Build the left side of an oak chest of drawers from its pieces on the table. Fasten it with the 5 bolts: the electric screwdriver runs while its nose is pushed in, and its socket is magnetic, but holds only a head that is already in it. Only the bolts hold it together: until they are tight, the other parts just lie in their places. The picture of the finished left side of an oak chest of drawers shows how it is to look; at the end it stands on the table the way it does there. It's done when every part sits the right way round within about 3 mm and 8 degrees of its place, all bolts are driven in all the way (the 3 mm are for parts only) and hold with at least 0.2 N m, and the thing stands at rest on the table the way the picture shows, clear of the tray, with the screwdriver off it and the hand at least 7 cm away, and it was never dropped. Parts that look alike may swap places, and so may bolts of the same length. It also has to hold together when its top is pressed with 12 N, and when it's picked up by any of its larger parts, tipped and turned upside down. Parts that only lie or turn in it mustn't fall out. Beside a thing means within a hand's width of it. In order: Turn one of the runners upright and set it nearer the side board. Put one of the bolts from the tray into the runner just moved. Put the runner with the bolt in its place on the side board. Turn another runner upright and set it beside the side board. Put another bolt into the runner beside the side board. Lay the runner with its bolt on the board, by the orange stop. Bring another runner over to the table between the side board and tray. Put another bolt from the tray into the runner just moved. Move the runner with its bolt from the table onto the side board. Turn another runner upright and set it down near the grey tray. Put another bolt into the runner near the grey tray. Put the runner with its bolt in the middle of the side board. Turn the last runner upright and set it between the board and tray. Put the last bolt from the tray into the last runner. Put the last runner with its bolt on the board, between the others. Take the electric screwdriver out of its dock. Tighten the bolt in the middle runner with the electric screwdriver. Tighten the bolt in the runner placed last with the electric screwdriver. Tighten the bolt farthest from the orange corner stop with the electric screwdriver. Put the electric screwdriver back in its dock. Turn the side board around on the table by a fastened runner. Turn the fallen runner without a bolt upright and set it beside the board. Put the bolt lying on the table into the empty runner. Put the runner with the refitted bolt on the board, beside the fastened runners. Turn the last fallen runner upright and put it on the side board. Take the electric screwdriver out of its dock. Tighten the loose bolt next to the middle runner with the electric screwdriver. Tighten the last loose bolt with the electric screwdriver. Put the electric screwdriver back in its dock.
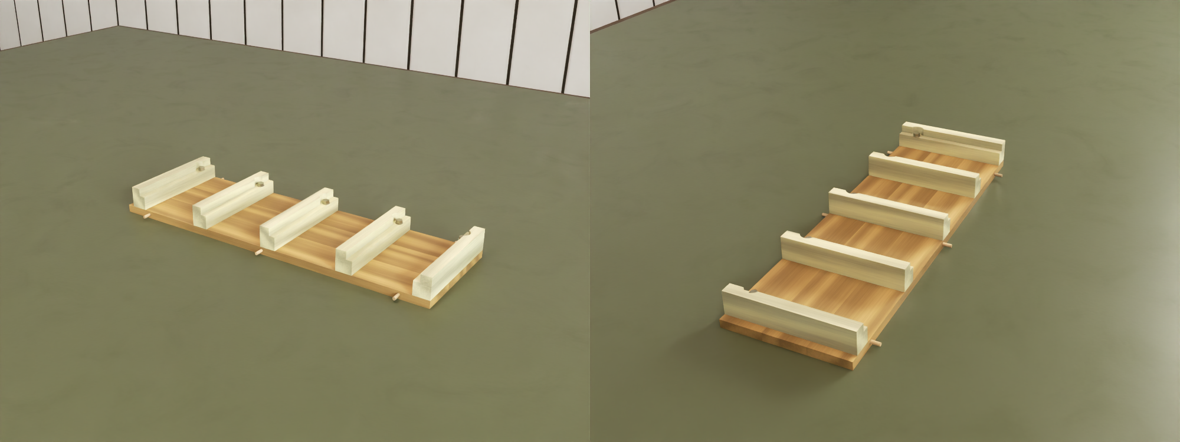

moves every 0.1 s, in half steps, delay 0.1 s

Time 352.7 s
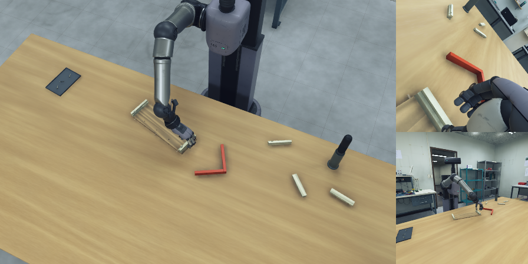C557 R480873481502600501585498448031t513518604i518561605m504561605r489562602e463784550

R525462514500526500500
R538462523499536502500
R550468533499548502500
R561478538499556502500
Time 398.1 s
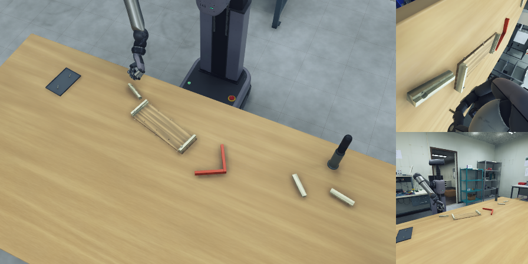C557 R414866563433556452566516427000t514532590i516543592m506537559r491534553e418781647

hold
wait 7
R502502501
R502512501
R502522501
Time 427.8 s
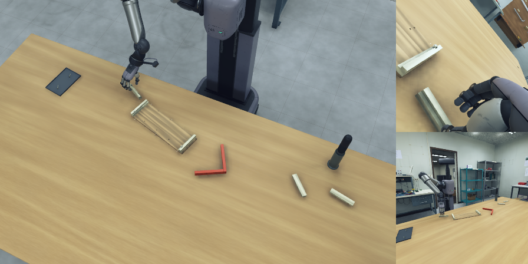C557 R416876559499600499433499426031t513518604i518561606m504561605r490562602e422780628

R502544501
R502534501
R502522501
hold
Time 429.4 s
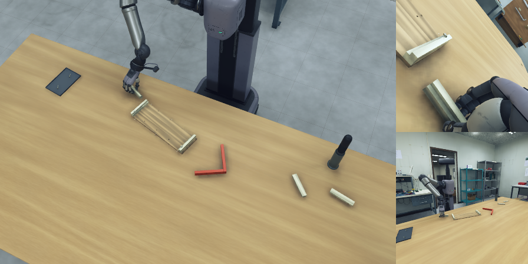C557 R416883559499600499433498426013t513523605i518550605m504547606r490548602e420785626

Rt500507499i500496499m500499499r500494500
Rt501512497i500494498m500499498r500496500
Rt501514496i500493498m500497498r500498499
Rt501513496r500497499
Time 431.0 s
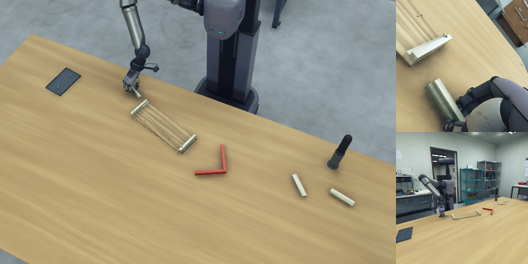C557 R416883559499600499433498426011t513525604i517549606m503547605r489544603e420785626

hold
Rt499512497
Rr501497498
hold
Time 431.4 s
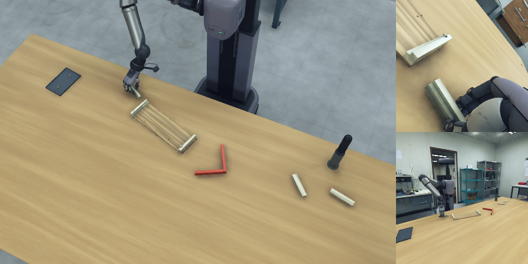C557 R416883559499600499433498426011t513525604i517549606m503547605r489544602e420785626

hold
hold
Rr500498499
hold
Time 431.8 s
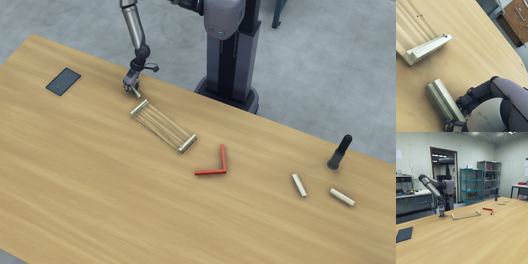C557 R416883559499600499433498426011t513525605i517548606m503547605r489544602e420785626

hold
hold
Rr501497499
hold
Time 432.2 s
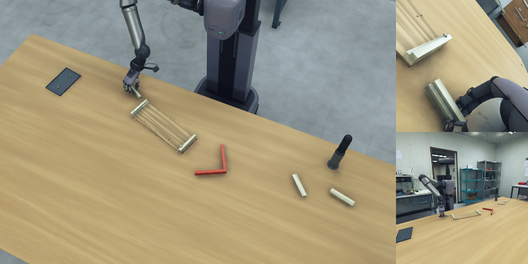C557 R416883559499600499433498426011t513525605i517549606m503547605r489544602e420785626

R502492501
R503484500
R504472498t498512496
R505462496500496500500i500493497
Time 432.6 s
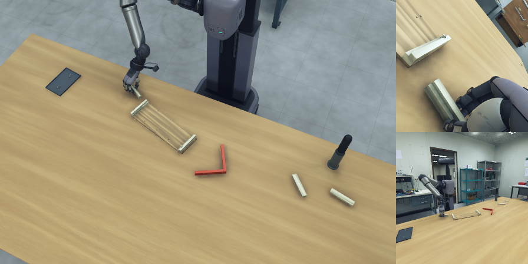C557 R416881559499600499433498426011t513525605i517549606m503547605r489544602e420783626

R513456490500486500500m500499500e513470512
R521454476500472500500t499512497
R532458461500460500500
R540464450500452500500
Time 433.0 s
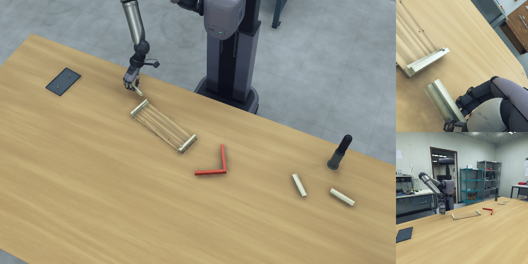C557 R418874556499600499442499418011t512524605i518548605m503547605r489544602e423778626

R546470442500450500500
R548476439499450502500
R550482437500450500500
R551486438500450500500
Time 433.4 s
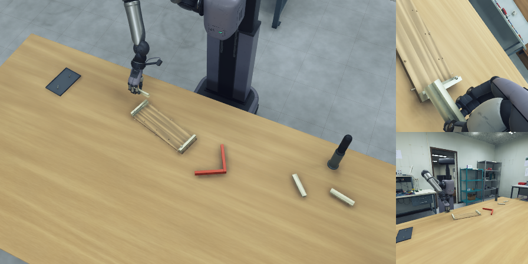C557 R426870544499600499471499404011t512524605i518548605m503547605r489544602e428773619

R552488437500452500500
R554488435498452499500
R554492435500452500500
R554494435500452500500
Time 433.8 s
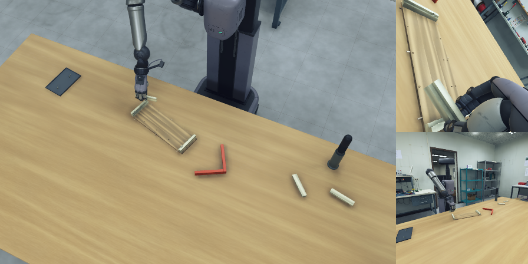C557 R433869535500600498494498400011t512524605i518548605m503547605r489544602e435769607

R555496434500454500500
R555498434498454499500
R552498434498454499500
R552500434500452500500e549520434
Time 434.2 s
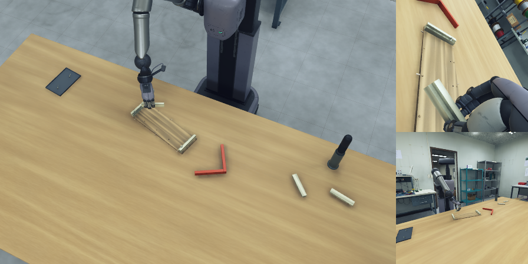C557 R442869523500600498521498402011t512524605i518548605m503547605r489544602e443770595

R551502436500452500500r501496498
R552504437500452500500
R552506437500454500500
R551508438500452500500r500497498
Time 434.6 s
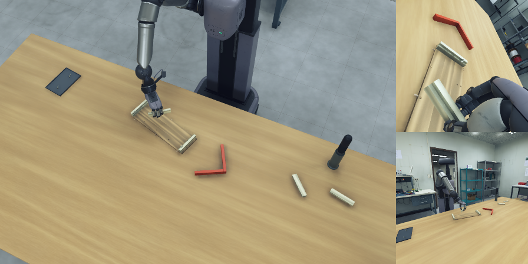C557 R450869512501600499546499411011t512524605i518548605m503547605r490544602e450775585

R553512440498452499500
R552516441498452499500e531562446
R549520444498452499500
R547520448499454502500r501498499
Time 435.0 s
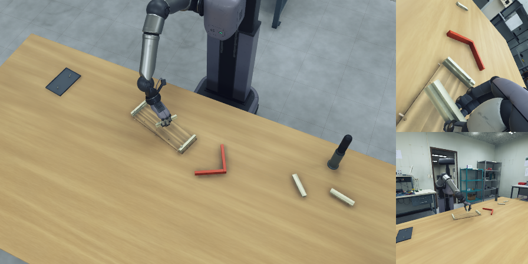C557 R458872502502600499568498427011t512524605i518548605m503547605r489544602e455784576

R542522457499458502500
R534524465499464502500t500512496
R525526474498470499500i499494498
R516526482498476499500
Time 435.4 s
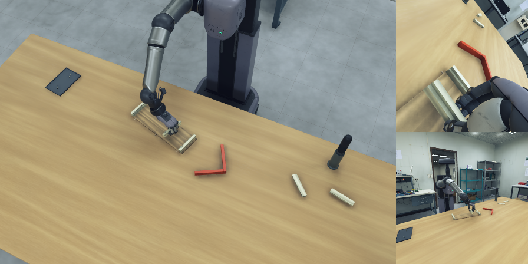C557 R464876495501600499583498444011t512525604i518548605m503547605r490544602e459796570

R510520490498484499500
Rt500511497
Rm500498499
hold
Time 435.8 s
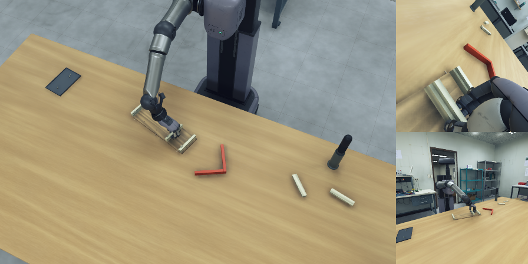C557 R465879493502600498586497450011t512525604i517549605m503547605r490544602e460802569

R502500501
hold
hold
hold
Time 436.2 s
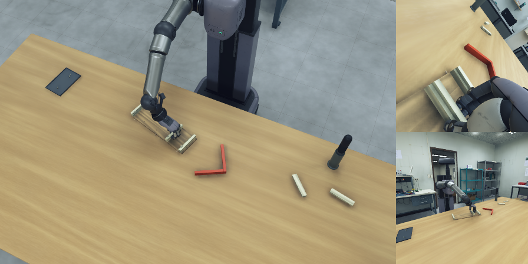C557 R465879493502600498586497450011t512525604i517549605m503547605r490544602e460802569

hold
Rr500498499
hold
hold
hold
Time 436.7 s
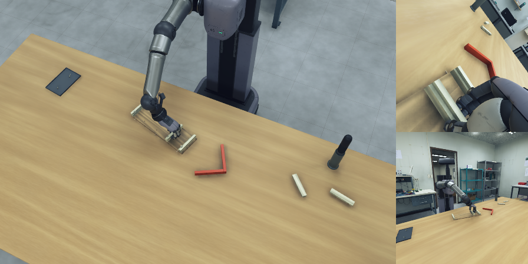C557 R465879493502600498586497450011t512525604i517549605m503547605r490544602e460802569

hold
hold
hold
hold
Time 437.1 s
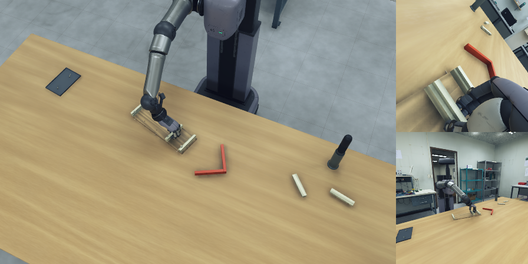C557 R465879493502600498586497450011t512525604i517549605m503547605r490544602e460802569

hold
hold
hold
R504498501503498500500
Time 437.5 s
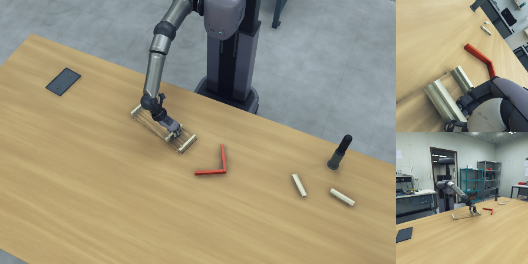C557 R465879493502600498586497450011t512525604i517549605m503547605r490544602e460802569

R504500501504498498500
R504504501
R503508502
R502508501
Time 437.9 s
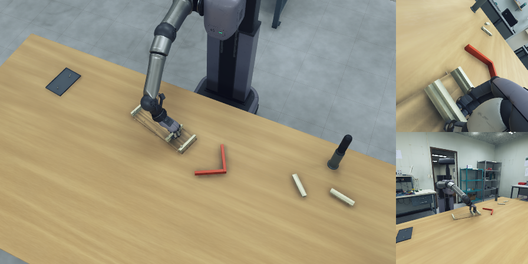C557 R466880493503600500587497450011t512525604i517549605m503547605r490544602e460804568

R502506501
R502504501t499511497
R502502501
R503502500
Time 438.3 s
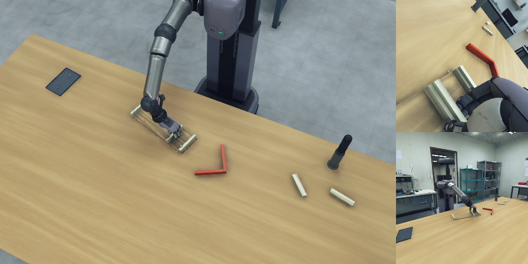C557 R466881493503600500587497450011t512525604i517549605m503547605r490544602e460805568

R504502498
hold
R506500499
hold
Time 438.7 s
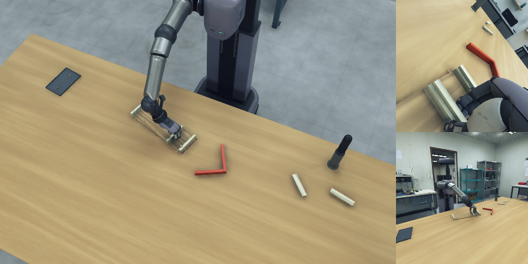C557 R466881493503600500587497450011t512525604i517548605m503547605r490544602e460806568

hold
R502498501
R499498504
R498500503r500498499
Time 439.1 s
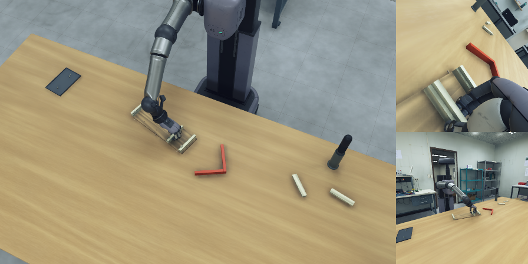C557 R466881493503600500587497450011t512525604i517548605m503547605r490545602e460806568

R498500503
hold
hold
R503498500t502510497i500494498m500496498r500499500
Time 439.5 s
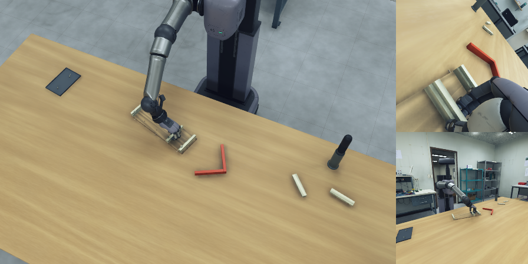C557 R466881493503600500587497450008t512527604i517547605m503547605r489544601e460806568

hold
hold
Rm501498499
hold
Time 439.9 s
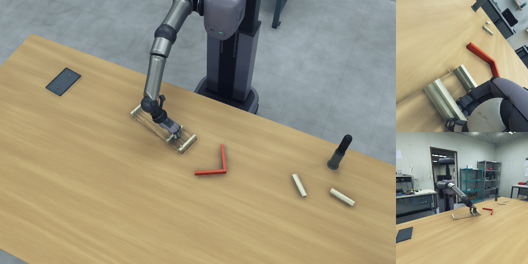C557 R466881493503600500587497450005t513528604i517546605m503545604r489544602e460806568

hold
hold
hold
hold
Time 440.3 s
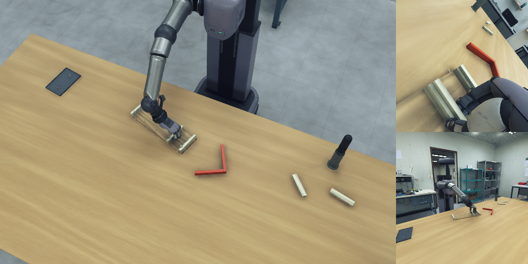C557 R466881493503600500587497450005t513528604i517546605m504546604r489544602e460806568

hold
hold
hold
hold
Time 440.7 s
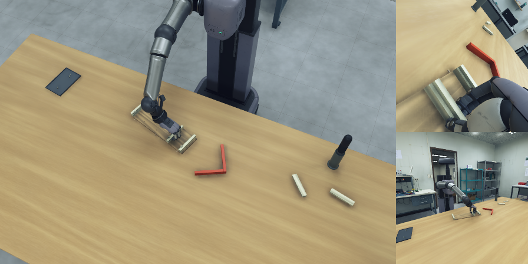C557 R466881493503600500587497450005t513528604i517546605m504546604r489544602e460806568

Rr501498499
hold
hold
Rr500499500
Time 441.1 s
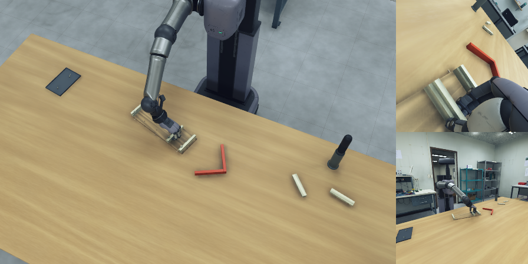C557 R466881493503600500587497450005t513528604i517546605m504546604r490544602e460806568

hold
R500500503
hold
R499498504r500498499
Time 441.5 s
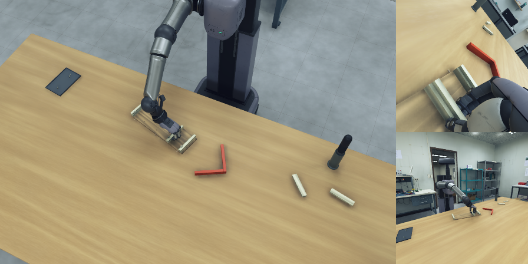C557 R466882493503600500587497450005t513528604i517546605m504546604r490544602e460806568

R499498504500502500500t500509497
hold
R500500503t500509497i500494498r500499500
Rm500497499
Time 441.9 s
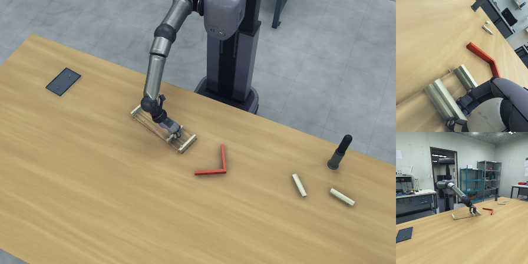C557 R466881494503600500586497450005t513529603i517547605m504546605r490543602e460805568

hold
R502500501
hold
hold
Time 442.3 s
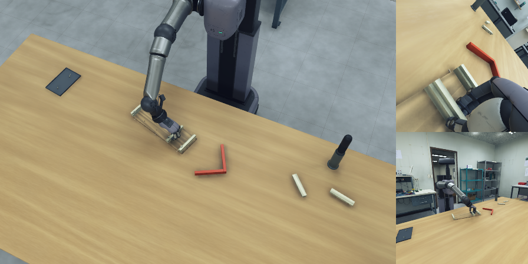C557 R466882494503600500586497449004t513529603i517546605m504546605r490543602e460805568

hold
Rt501508498
hold
hold
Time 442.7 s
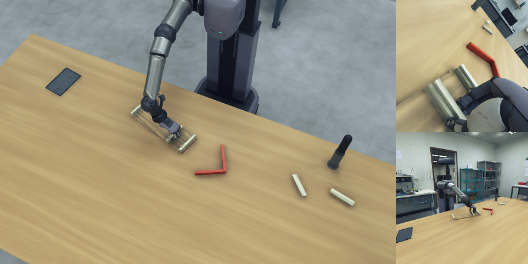C557 R466882494503600500586497449004t513529603i517546605m504546605r490543602e460805568

Rt500508498
hold
hold
hold
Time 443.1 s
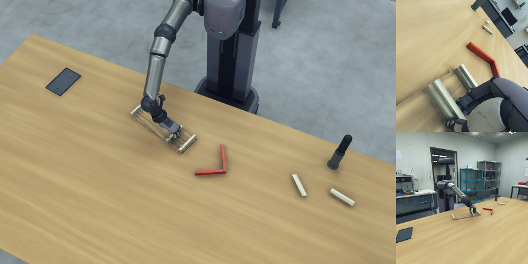C557 R466882494503600500586497450005t513529604i517546605m504546605r490543602e460805568

hold
hold
hold
hold
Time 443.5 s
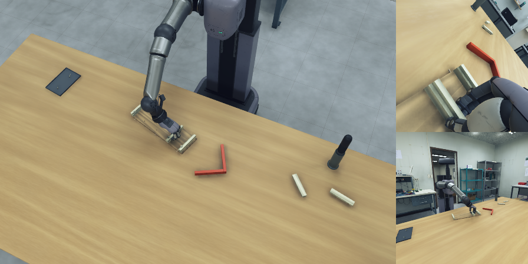C557 R466882494503600500586497450005t513529604i517546605m504546605r490543602e460805568

Ri500495498
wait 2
Rt500505498i500497499m500498499
Rt500501500i500499500m500499500
Rt500499500i500501500m500501500r500502500
R502500501t500497500i500503500m500503500r500503500
Rt500496500i500504500m500505500r500505500
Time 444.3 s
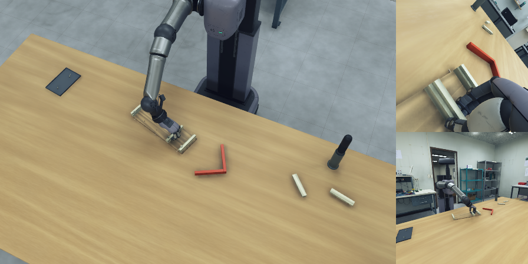C557 R466882494503600500586497450008t513527604i518548605m504547605r490544602e460805568

Rt500493500i500509500m500510500r500511500
Rt500492500i500510500m500511500r500514500
Rt500495500i500508500m500509500
Rr500507500
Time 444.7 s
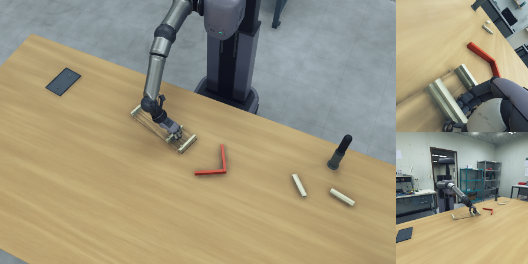C557 R466882494503600500586497450024t513520604i518557605m504557605r490556602e460806568

Ri500502500
hold
R502494501
R502486501
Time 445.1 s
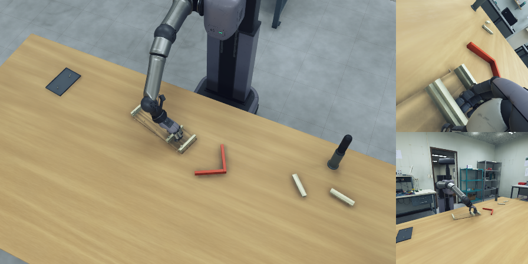C557 R466882494503600500586497450028t513519604i518560605m504560605r489561602e460805568

R502476501
R502466501
R500460500
R500464500
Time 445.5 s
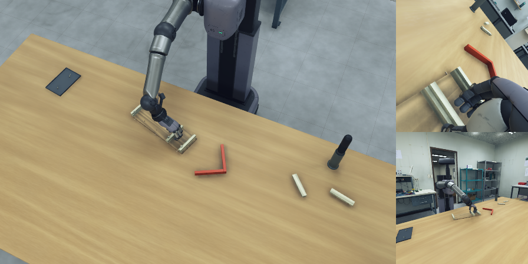C557 R465877493503600500586497450028t513519604i518560605m504560605r489561602e460802569

hold
R502488501
hold
R502496501
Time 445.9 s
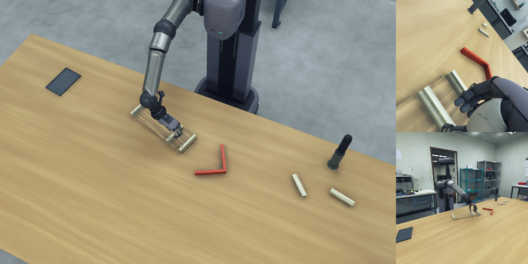C557 R465875493503600500586497450028t513519604i518560605m504560605r489561602e460800569

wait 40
R502494501t499494500i500506500m500506500r500506500
R502484501503506500500t499486500i500514500m500514500r500513500
R500470503504512498500t500478500i500521500m500520500r500516501
R498462503505522496500t500475499i500520500m500525500r500524500
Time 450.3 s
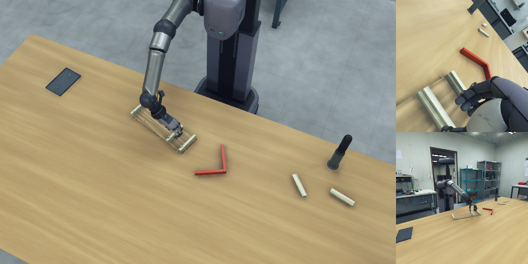C557 R465873493503600501586498448046t512511604i518569605m504569605r489569602e460799569

R494460505506532495500t501476495i500526493m500524496r500527494
R491464506509542494500t501479492i500521491m500520493
R487472508510550493500t500486493m500513493
R484482508510554490500r500507496
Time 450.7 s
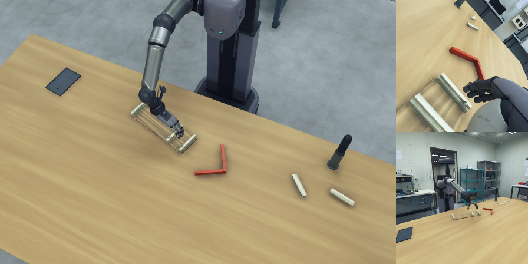C557 R464867495507600505572498431081t513480598i518600598m504599600r489598597e460791572

R484492508508556489500t499497498
R484500508507552490500e503470512
R488508506507546490500
R491514506506540492500
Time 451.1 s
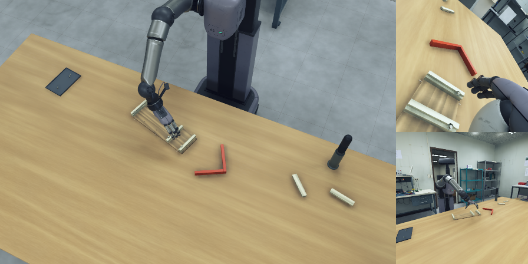C557 R461867496514599506551498414081t513477596i518602597m504602598r489602595e459786574

R492518504503534492500
R494522505502528494500
R496524505501520496500
R499518504501512498500
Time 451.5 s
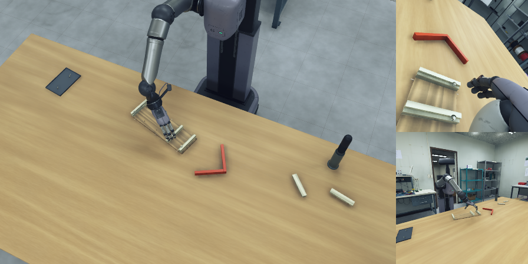C557 R460870497520598505534498406081t512477596i518602597m504602598r489603595e459785574

hold
hold
hold
hold
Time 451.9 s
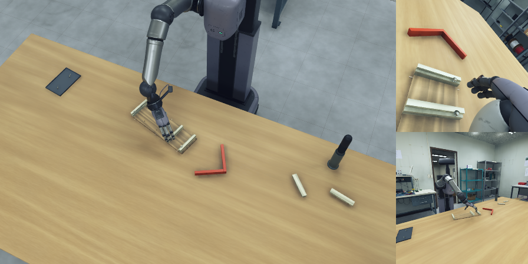C557 R460872497520598505530498405081t512477596i518602597m504602598r489603595e458786574

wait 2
B500503500
B500509500
R503498500 B500516500
B500524500
